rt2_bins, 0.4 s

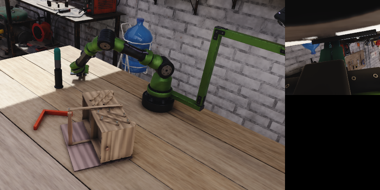R 71 -527 21, -65 -58 -48, 67 -75 0, 6. Camera 1016 626 708, -71 -51 -49, -63 77 12

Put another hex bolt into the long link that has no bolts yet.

0 145 162 159 146 108 128 255
